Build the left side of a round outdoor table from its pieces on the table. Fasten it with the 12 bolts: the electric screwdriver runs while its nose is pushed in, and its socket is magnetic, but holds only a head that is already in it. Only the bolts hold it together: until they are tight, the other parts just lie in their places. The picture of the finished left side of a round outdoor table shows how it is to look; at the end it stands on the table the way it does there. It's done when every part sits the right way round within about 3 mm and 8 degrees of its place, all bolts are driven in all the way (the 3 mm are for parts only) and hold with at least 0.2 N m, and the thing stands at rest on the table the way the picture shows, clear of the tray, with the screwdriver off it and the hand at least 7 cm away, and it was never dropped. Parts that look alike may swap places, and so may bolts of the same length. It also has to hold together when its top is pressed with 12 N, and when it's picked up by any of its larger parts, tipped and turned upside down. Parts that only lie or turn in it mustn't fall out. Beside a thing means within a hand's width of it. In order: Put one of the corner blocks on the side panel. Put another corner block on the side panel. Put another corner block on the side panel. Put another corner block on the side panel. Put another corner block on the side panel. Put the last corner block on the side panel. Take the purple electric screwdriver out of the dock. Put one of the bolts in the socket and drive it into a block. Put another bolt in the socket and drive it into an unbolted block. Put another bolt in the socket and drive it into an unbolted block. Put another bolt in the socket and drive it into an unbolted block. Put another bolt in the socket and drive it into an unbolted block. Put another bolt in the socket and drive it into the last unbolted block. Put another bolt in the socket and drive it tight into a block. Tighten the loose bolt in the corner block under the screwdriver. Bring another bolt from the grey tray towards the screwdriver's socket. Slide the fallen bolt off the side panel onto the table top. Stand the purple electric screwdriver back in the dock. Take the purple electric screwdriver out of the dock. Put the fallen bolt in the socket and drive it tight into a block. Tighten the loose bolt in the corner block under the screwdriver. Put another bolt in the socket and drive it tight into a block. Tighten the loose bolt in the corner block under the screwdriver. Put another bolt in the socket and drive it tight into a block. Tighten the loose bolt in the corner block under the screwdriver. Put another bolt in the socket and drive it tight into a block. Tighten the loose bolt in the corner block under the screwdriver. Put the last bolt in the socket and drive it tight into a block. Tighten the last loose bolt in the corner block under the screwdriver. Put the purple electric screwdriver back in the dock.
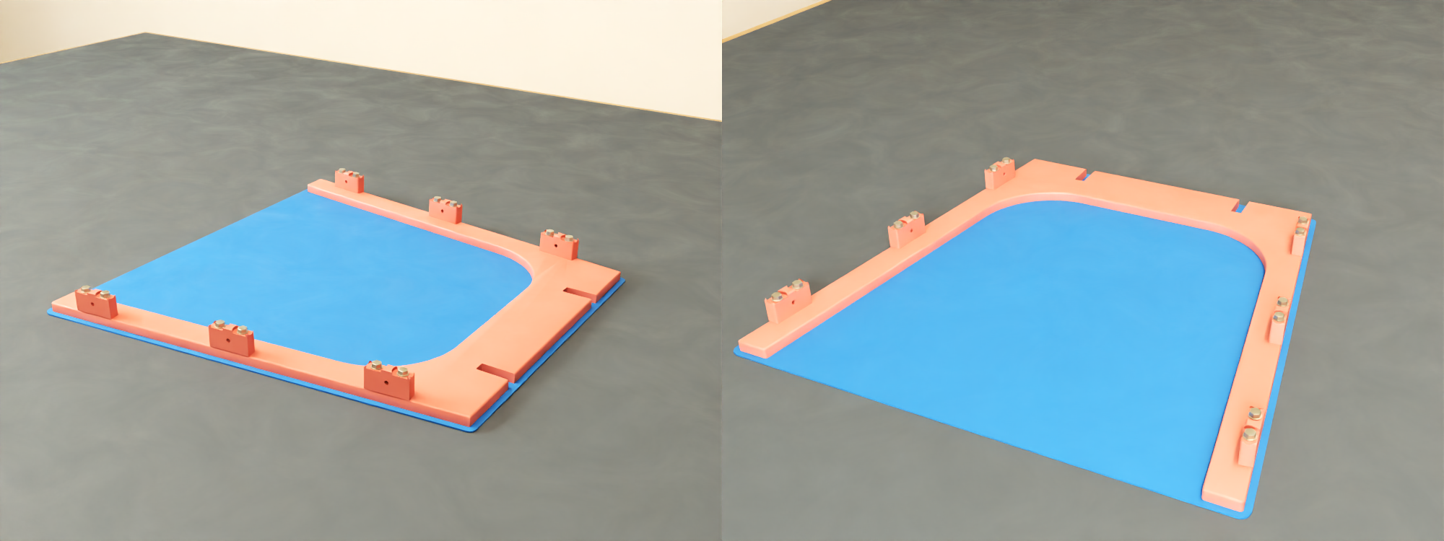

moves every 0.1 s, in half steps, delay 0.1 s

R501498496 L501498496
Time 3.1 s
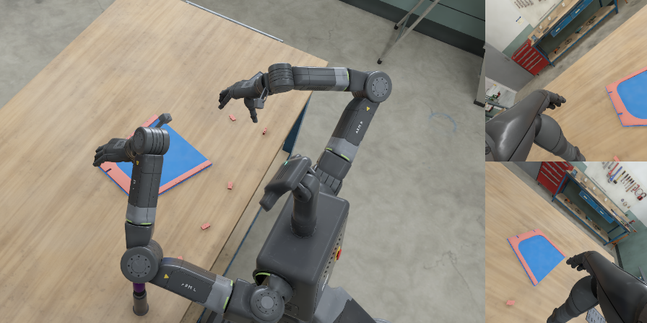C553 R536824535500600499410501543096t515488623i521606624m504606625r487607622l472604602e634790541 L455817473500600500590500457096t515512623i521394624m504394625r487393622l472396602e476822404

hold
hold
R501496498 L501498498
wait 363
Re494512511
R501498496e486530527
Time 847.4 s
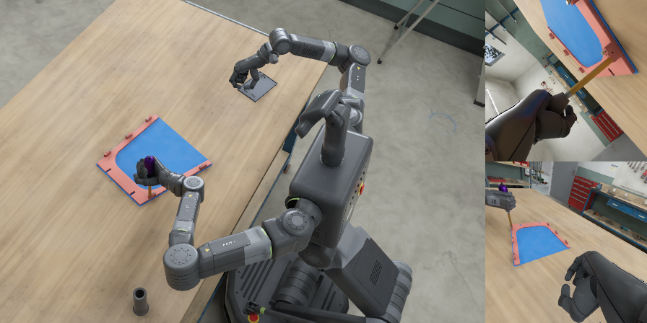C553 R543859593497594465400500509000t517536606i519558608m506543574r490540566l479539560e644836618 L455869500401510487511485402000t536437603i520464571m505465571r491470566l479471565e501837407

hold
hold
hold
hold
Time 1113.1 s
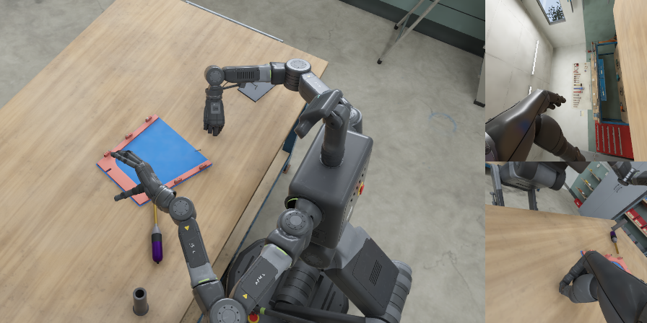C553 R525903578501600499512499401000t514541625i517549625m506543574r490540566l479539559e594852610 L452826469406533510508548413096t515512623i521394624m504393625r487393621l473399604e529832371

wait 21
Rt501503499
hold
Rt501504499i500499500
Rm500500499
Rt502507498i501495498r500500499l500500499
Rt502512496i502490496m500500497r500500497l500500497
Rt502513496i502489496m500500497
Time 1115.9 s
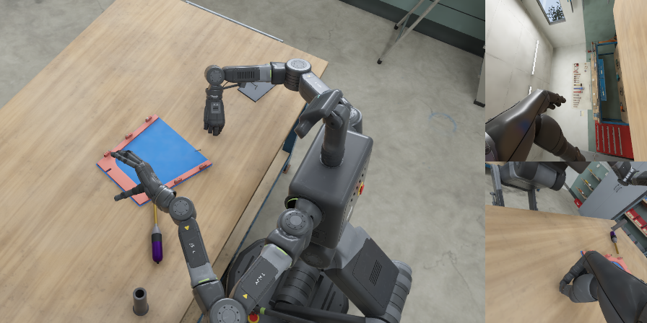C553 R525903578501600499512499401000t514542624i517550625m506544574r490540566l479539559e594852610 L452826469406533510508548413096t515512623i521394624m504393625r487393621l473399604e529832371

Rm500500497r500500497l501500497
Rt503511496m500500497r500500497l501501498
Rt502499500i499502500m500500497l500501498
Rm500500499r500501500l499500500
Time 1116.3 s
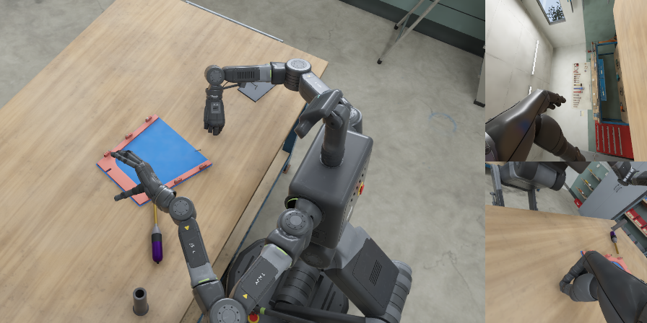C553 R525903578501600499512499401000t513544624i517548625m506544570r490540562l479539556e594852610 L452826469406533510508548413096t515512623i521394624m504393625r487393621l473399604e529832371

Rm500500502r500500502l500499502
Rm500500504r500500504l500499503
Rm500500504l500500503
Rm500500503r500500503
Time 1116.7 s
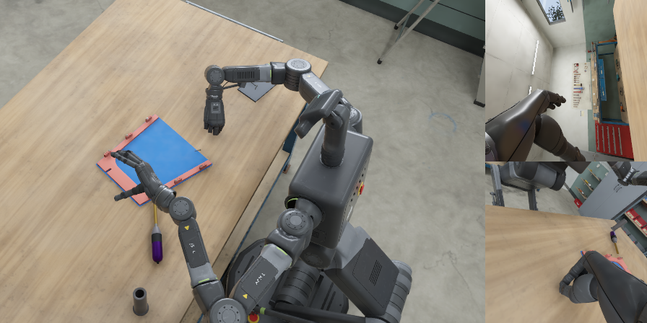C553 R525903578501600499512499401000t513541625i517549625m506544570r490540562l479539556e594852610 L452826469406533510508548413096t515512623i521394624m504393625r487393621l473399604e529832371

Rl500500502
Rm500500501
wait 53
R503492500t502502500
R501480498t502499500i499506501
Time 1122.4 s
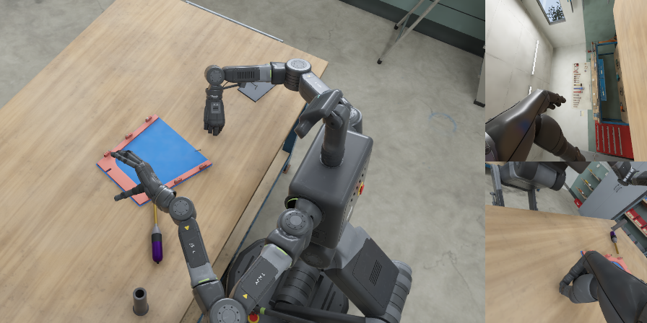C553 R525903578501600499512499401000t513541625i517549625m506543574r490540566l479539560e594852610 L452826469406533510508548413096t515512623i521394624m504393625r487393621l473399604e529832371

R493470489500498500500t502496500i499509501e488482498
R482466478500494500500t501495500i498512502
R469472465500490500500t501496499i499511501
R463480457500486500500
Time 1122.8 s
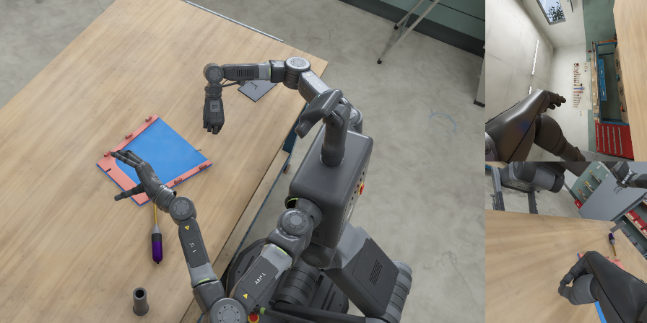C553 R524899576501600499514499401000t515538625i516552626m506543574r490540566l479539560e592849610 L452825469406533510508548413096t515512623i521394624m504393625r487393621l473399604e530832371

R459488456500486500500i500503499
R459492456500486500500i500500499
R461496456500486500500
R461496456502486501500
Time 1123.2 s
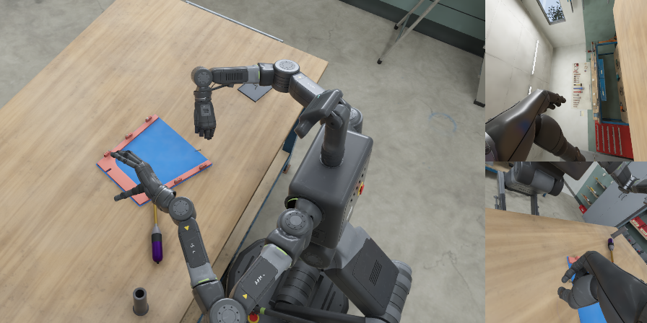C553 R517896569501600499522499402001t515535624i516560626m506544574r490540566l479539560e581849604 L452826469406533510508548413096t515512623i521394624m504393625r487393621l473399604e529832371

R466496459502488501500
R472496464499490502500e461490468
R482496475499492502500
R490496484
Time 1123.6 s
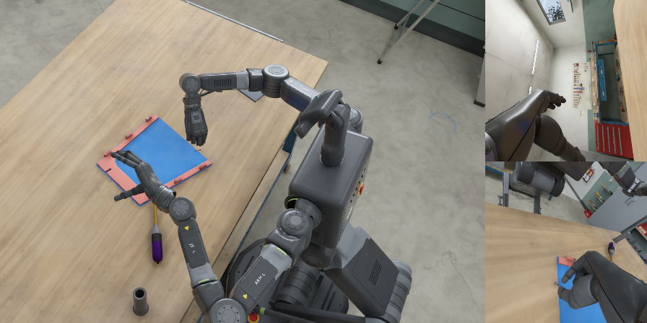C553 R509896559501600499531499405001t515535624i516558625m506544574r490540566l479539560e572848596 L452826469406533510508548413096t515512623i521394624m504393625r487393621l473399604e530832371

R496498492500498500500
R498498496500498500500
R500498497
hold
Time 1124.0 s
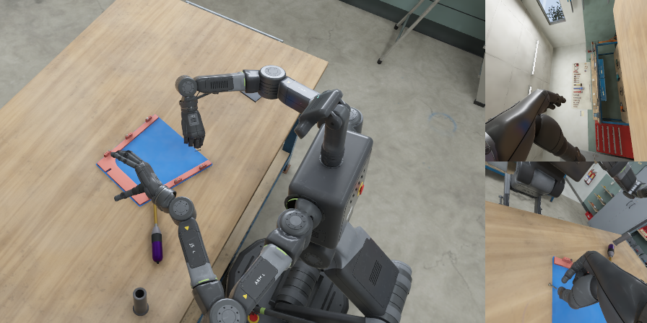C553 R507896557501600499534499406001t515535624i516558625m506544574r490540566l479539560e569847594 L452826469406533510508548413096t515512623i521394624m504393625r487393621l473399604e529832371

hold
hold
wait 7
Rt500502500i500496500
R506502502t500503500i500495500
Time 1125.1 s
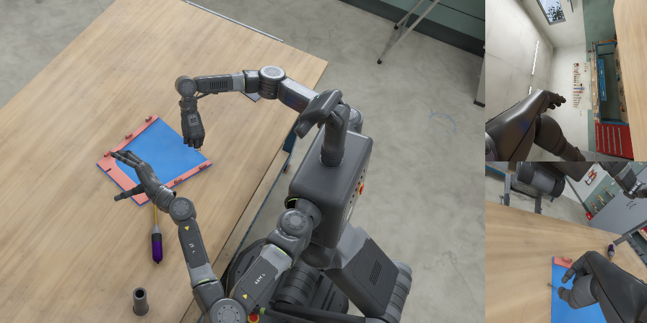C553 R507896557501600499534499406001t515535624i516558625m506544574r490540566l479539560e569847594 L452826469406533510508548413096t515512623i521394624m504393625r487393621l473399604e529832371

R509506502t500503500
R510508503t500503501i501495500
R510506503t500503501
R510506503t500504500
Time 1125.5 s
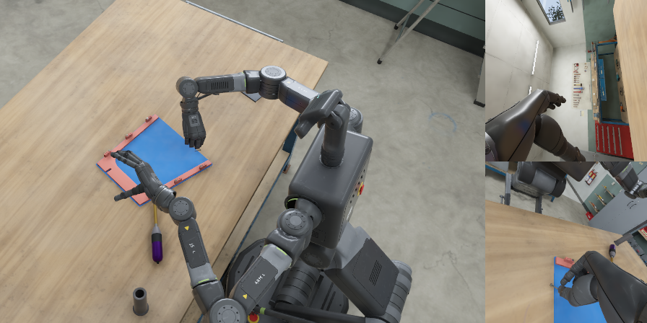C553 R508897557501600499534499406000t515539625i516553626m506544574r490540566l479539560e570848594 L452826469406533510508548413096t515512623i521394624m504393625r487393621l473399604e529832371

R512508502t500503499i500496499
R512508502t500508497i501491497m500500499r500500499l500500499
R509508502t501511496i502487496m500500497r500500497l500500497
R504508501t501513495i502487495l501500497
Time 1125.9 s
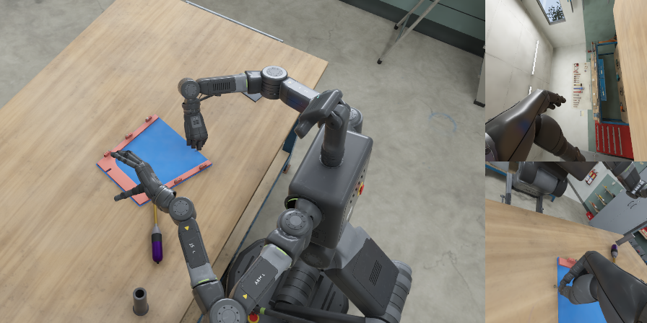C553 R509899557501600499534499406000t515540625i517551626m506544574r490540566l479539559e571849596 L452826469406533510508548413096t515512623i521394624m504393625r487393621l473399604e529832371

R500510500t501512496m500500497r500500497
R500510500t500505499i500498499m500500497r500500497l501501498
R503510500r500501498l500501499
R504508501t501506499i500499500m500500501r500501500l499500500
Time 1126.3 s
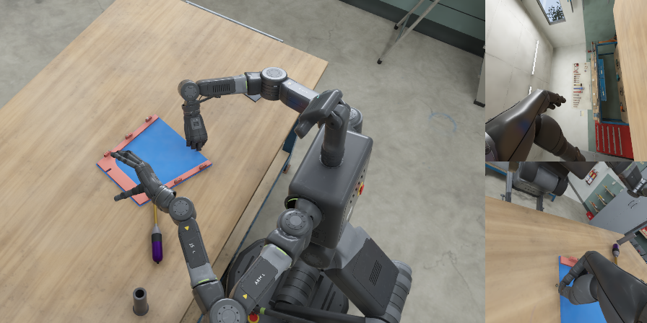C553 R509901557501600499534499406000t514538625i517549625m506544569r490540562l479540556e571850595 L452826469406533510508548413096t515512623i521394624m504393625r487393621l473399604e529832371

R502506501t501504499i500502501m500500503r500500503l500500502
R502504501m500500504l500499503
R503502500t502513496i502490497m500500501r500500501l500500501
R503502500t501515495i502487495m500500497r500500497l500500498
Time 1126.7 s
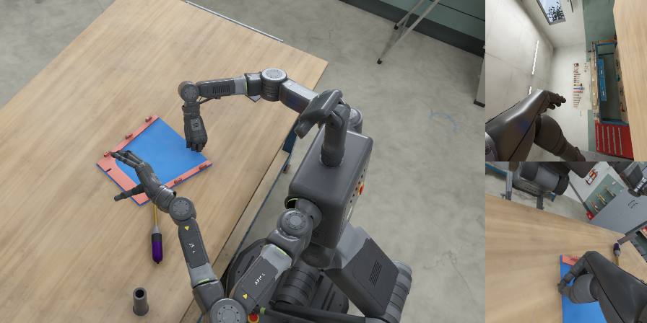C553 R509902557501600499534499406000t515540625i517552626m506544572r490541564l479539557e571851595 L452826469406533510508548413096t515512623i521394624m504393625r487393621l473399604e529832371

Rm500500497
R502502501t501513496m500500497
Rm500500497r500500497l501501498
R502498501m500500497l501501498
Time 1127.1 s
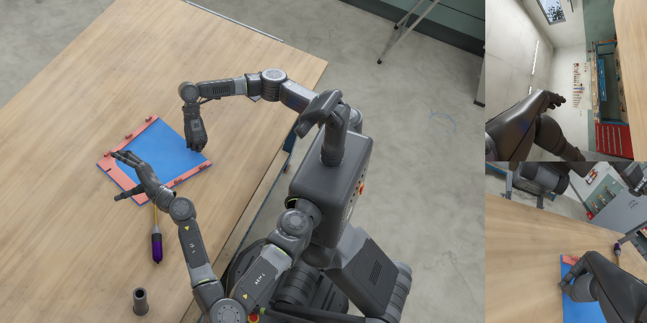C553 R509903557501600499534499406000t510546623i517547624m506544569r490541561l479539555e571851595 L452826469406533510508548413096t515512623i521394624m504393625r487393621l473399604e529832371

Rt506506498i501492497m500500497r500500497l500501498
R503498500t506502499i501497499m500500497r499501499
Rt505494502i499509503m500500499
Rm500500504r500500504l500499502
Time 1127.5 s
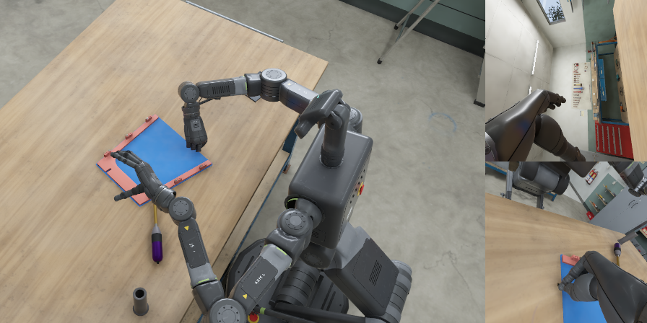C553 R509903557501600499534499406000t510549622i519541622m506544565r490541558l479541553e571851595 L452826469406533510508548413096t515512623i521394624m504393625r487393621l473399604e529832371

Ri498509503m500500506r500499505l500499504
Rm500500507r500499506l500499505
hold
Rm500500503r500500503l500500502
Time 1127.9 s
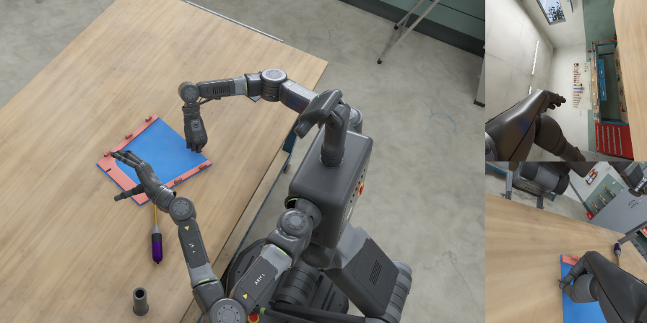C553 R509903557501600499534499406000t510545623i518545624m506544572r490540563l479539557e571851595 L452826469406533510508548413096t515512623i521394624m504393625r487393621l473399604e529832371

Rl500500501
Rm500500501
R506498502m500500501
R509498505l500500501
R511498506
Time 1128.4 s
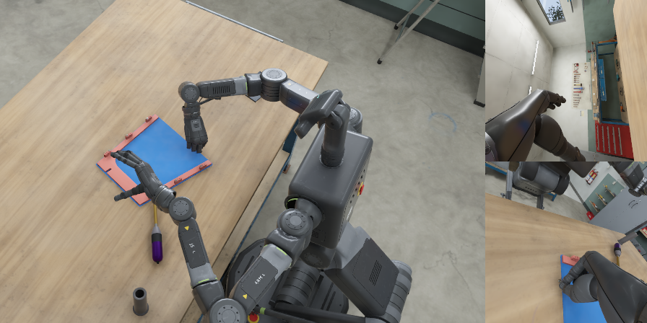C553 R510903557501600499534499406000t510545623i518545624m506544574r490540566l479539559e572851595 L452826469406533510508548413096t515512623i521394624m504393625r487393621l473399604e529832371

R510496503
R510498503
R512498504
R513500506
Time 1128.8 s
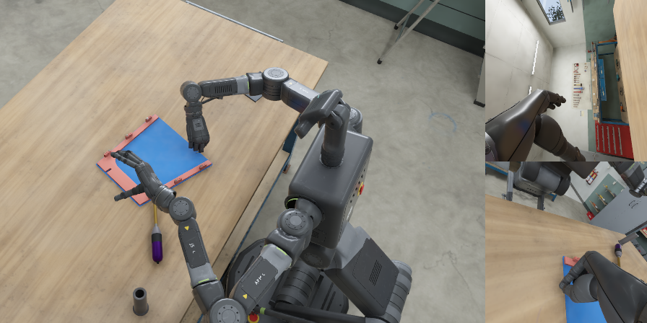C553 R511903558501600499534499406000t510545623i518545624m506544574r490540566l479539560e573852597 L452826469406533510508548413096t515512623i521394624m504393625r487393621l473399604e529832371

R512498504
R513498503
R513498503
R512498504
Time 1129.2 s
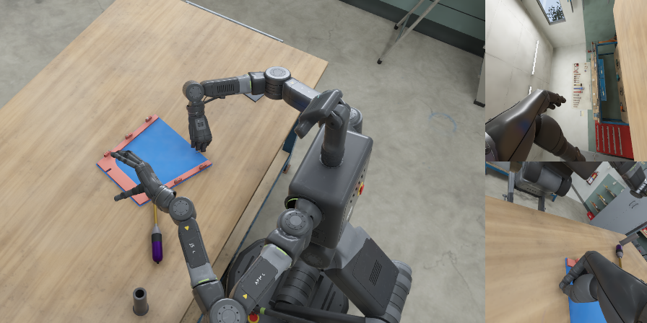C553 R514903559501600499534499406000t510545623i518545624m506544574r490540566l479539560e575852598 L452826469406533510508548413096t515512623i521394624m504393625r487393621l473399604e529832371

R512498504
R512498504
R512498504
R511498506
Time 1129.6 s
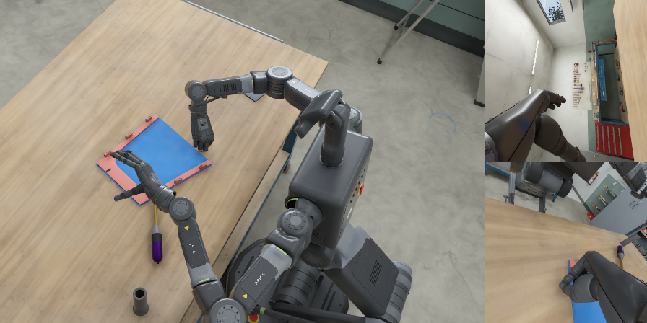C553 R515903559501600499534499406000t510545623i518545624m506544574r490540566l479539560e577852600 L452826469406533510508548413096t515512623i521394624m504393625r487393621l473399604e529832371

R511498506
R512498504
R510498503
R509498502
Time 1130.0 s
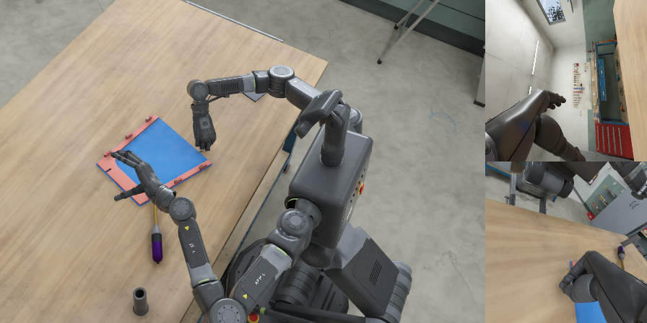C553 R517903560501600499534499406000t510545623i518545624m506544574r490540566l479539560e578852601 L452826469406533510508548413096t515512623i521394624m504393625r487393621l473399604e529832371

hold
hold
R502498501
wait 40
R502496501t505497502i499506502
R503486500t505492502i499511503
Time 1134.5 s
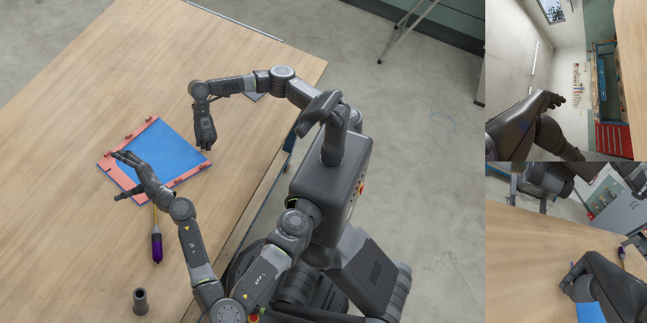C553 R518903561501600499534499406000t510545623i518546624m506544574r490540566l479539560e579852601 L452826469406533510508548413096t515512623i521394624m504393625r487393621l473399604e529832371

R497474497t505485502i498518503
R484472497t505483501i497521502
R473476496500498500500t503486500i498515500
R467480496500496500500i499510498
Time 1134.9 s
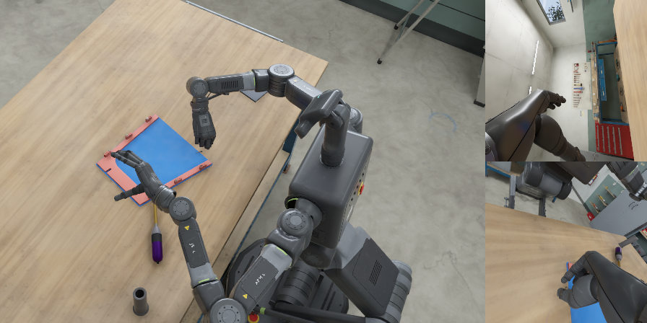C553 R516899560501600499534499406007t515531625i515562627m506544574r490540566l479539560e578851601 L452826469406533510508548413096t515512623i521394624m504393625r487393621l473399604e529832371

R464482497t500496500i500505499
R464486497502496501500
R468488495
R478492495
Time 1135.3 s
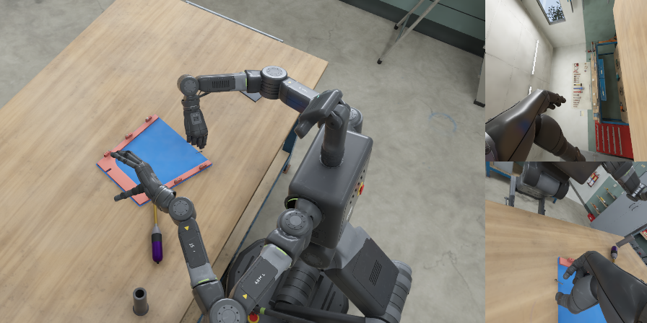C553 R509896559501600499536499407016t515525625i515568626m506544574r490540566l479539560e571849595 L452826469406533510508548413096t515512623i521394624m504393625r487393621l473399604e529832371

R487496497
R493496499
hold
hold
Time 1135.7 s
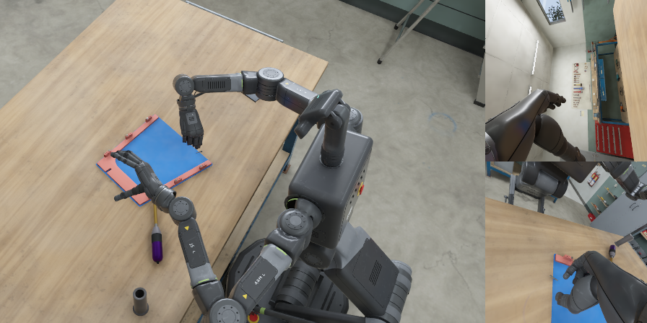C553 R505895559501600500537499407016t515525625i515568626m506544574r490540566l479539560e567848592 L452826469406533510508548413096t515512623i521394624m504393625r487393621l473399604e529832371

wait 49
R503498500500498500500
R506502499
R507506498500498500500
R510508498500498500500
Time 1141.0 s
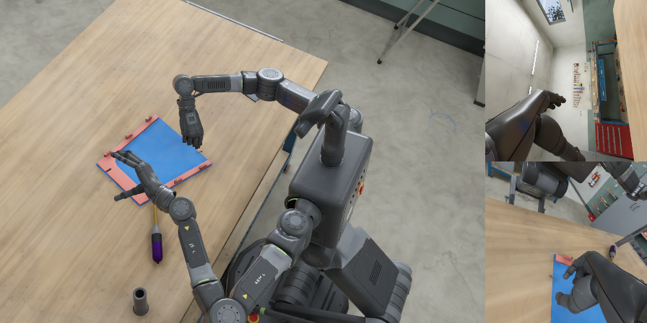C553 R505896558501600500538500407016t515525625i515568626m506544574r490540566l479539560e567848592 L452826469406533510508548413096t515512623i521394624m504393625r487393621l473399604e529832371

R511508499500496500500
R511508499e505500504
R513508497498496499500
R510506498
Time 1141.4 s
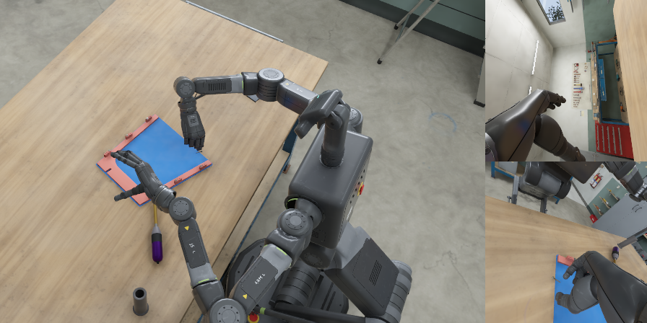C553 R507897558501600500539500408016t515525625i515568626m506544574r490540566l479539560e568849592 L452826469406533510508548413096t515512623i521394624m504393625r487393621l473399604e529832371

R507508498
R503508500
R503510500
R503510500
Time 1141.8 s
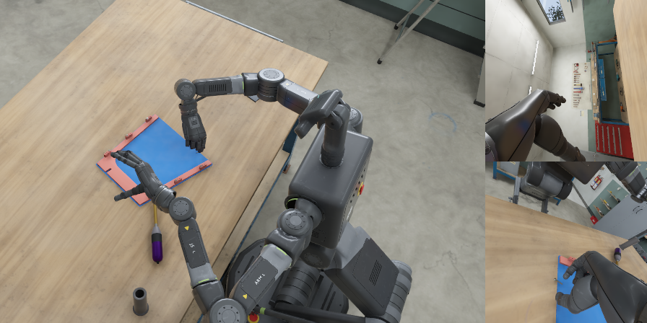C553 R508900557501600499540499409016t515525625i515568626m506544574r490540566l479539560e568849593 L452826469406533510508548413096t515512623i521394624m504393625r487393621l473399604e529832371

R503510500
R502508501
R503506500
R503504500
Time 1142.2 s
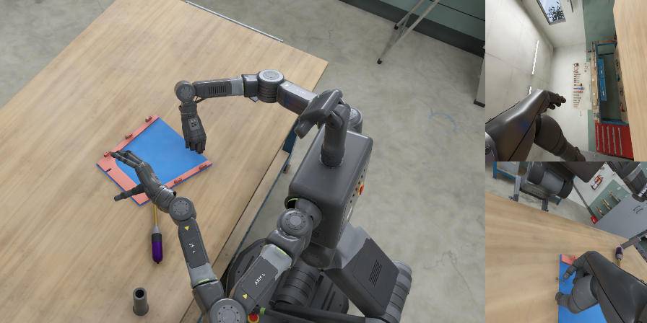C553 R508902557501600499540499409016t515525625i515568626m506544574r490540566l479539560e568851592 L452826469406533510508548413096t515512623i521394624m504393625r487393621l473399604e529832371

R503502500
R502502501
R502502501
hold
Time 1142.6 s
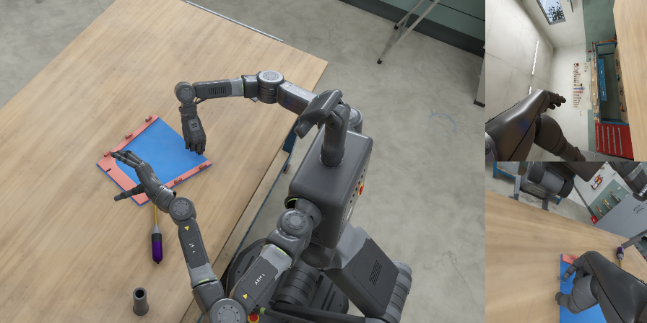C553 R508903557501600499540499409016t515525625i515568626m506544574r490540566l479539560e568851592 L452826469406533510508548413096t515512623i521394624m504393625r487393621l473399604e529832371

R503502500
hold
R503502503
R502498501
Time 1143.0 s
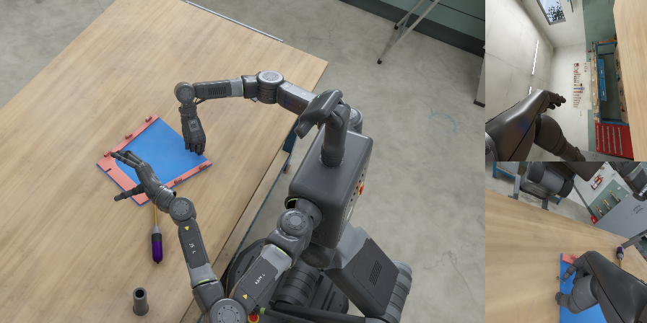C553 R508903557501600499540499409016t515525625i515569626m506544574r490540566l479539560e568851592 L452826469406533510508548413096t515512623i521394624m504393625r487393621l473399604e529832371

hold
hold
hold
hold
hold
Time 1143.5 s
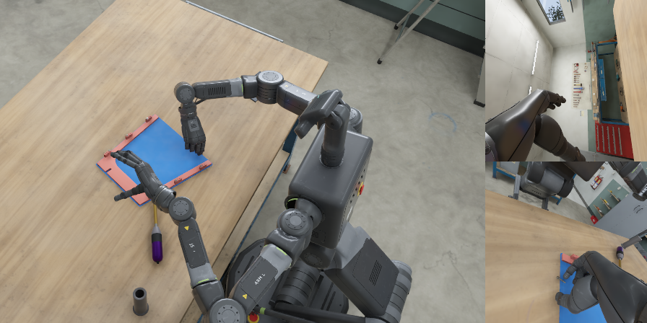C553 R508903557501600499540499409016t515525625i515569626m506544574r490540566l479539560e568851592 L452826469406533510508548413096t515512623i521394624m504393625r487393621l473399604e529832371

hold
hold
hold
hold
R505498504499506502500
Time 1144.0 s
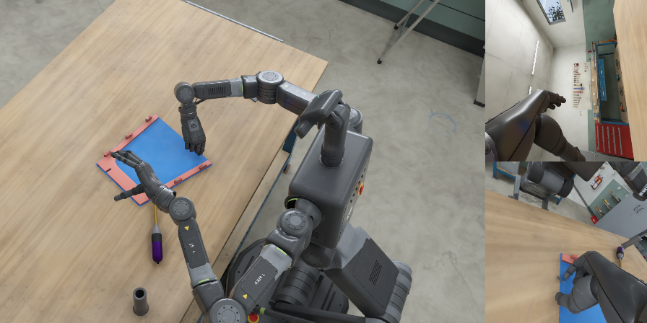C553 R508903557501600499540499409016t515525625i515569626m506544574r490540566l479539560e568851592 L452826469406533510508548413096t515512623i521394624m504393625r487393621l473399604e529832371

R505498507500518503500
R506498508502526501500
R505498507500530500500
R506500505500530500500
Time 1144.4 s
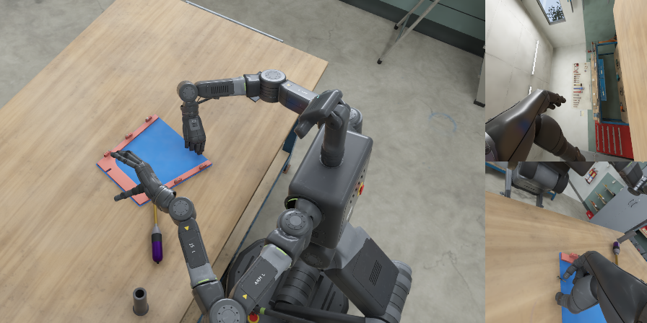C553 R508903558501600500531499405016t515525625i515569626m506544574r490540566l479539560e571852595 L452826469406533510508548413096t515512623i521394624m504393625r487393621l473399604e529832371

R505498507500532500500
R506498505500530500500
R506498505499530502500
R506498505499530502500
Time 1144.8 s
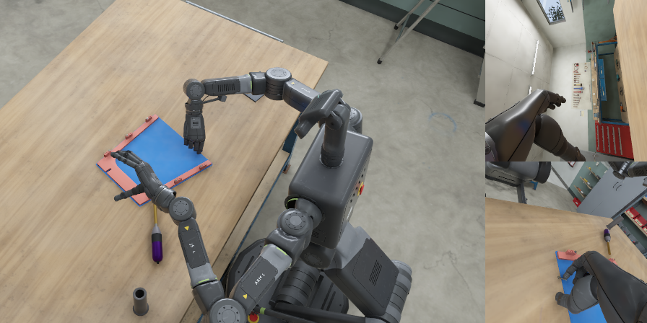C553 R508903559501600500510499401016t515525625i515569626m506544574r490540566l479539560e576853599 L452826469406533510508548413096t515512623i521394624m504393625r487393621l473399604e529832371

R506498505500530500500
R506498505500530500500e528496520
R506498505500530500500
R506498505500530500500
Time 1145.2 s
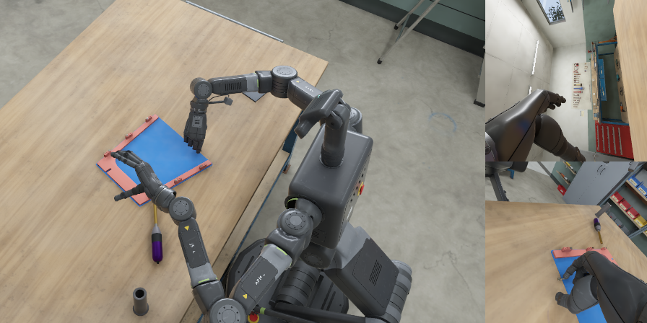C553 R509903560501600499490499401016t515525625i515569626m506544574r490540566l479539560e582854603 L452826469406533510508548413096t515512623i521394624m504393625r487393621l473399604e530832371

R507498504500530500500
R506498505499530502500
R507498504499530502500
R507498504500530500500
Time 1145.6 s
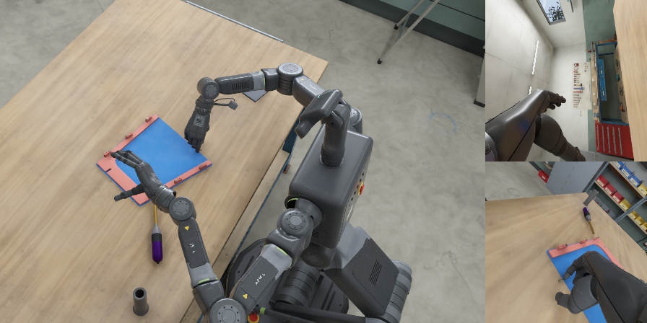C553 R510903560501600499469500405016t515525625i515569626m506544574r490540566l479539560e588854607 L452826469406533510508548413096t515512623i521394624m504393625r487393621l473399604e530832371

R507500504500530500500
R506500505500530500500
R507500504500530500500e524492515
R506500502500530500500
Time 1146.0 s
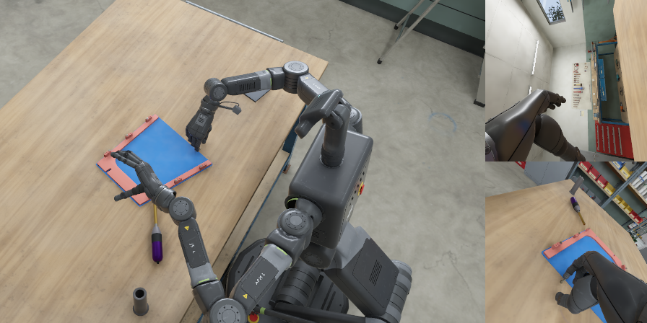C553 R511903561501600499450499413016t515525625i515569626m506544574r490540566l479539560e593853609 L452826469406533510508548413096t515512623i521394624m504393625r487393621l473399604e530832371

R506498502500530500500
R507498504500530500500
R509500502502530501500
R507500501500530503500
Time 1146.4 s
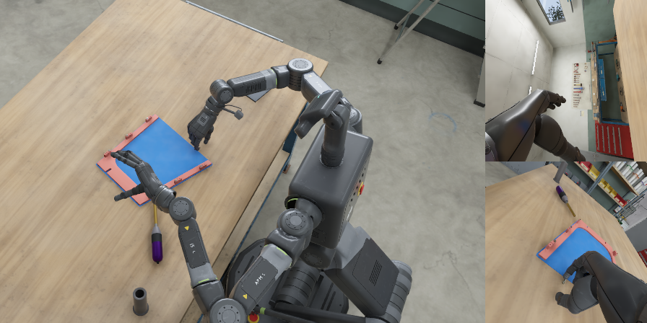C553 R511903562501600499433500426016t515525625i515569626m506544574r490540566l479539560e597852612 L452826469406533510508548413096t515512623i521394624m504393625r487393621l473399604e529833371

R507498501499530502500
R507496501500530500500
R507496501500530500500
R506498499500522500500
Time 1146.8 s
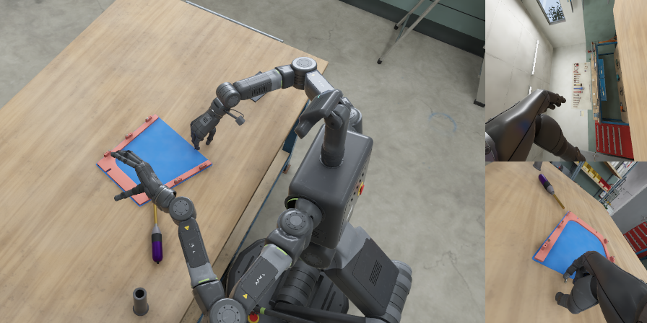C553 R512903562501600499419500441016t515525625i515569626m506544574r490540566l479539560e600851613 L452826469406533510508548413096t515512623i521394624m504393625r487393621l473399604e529833371

R506498499500512500500
R503498500
hold
hold
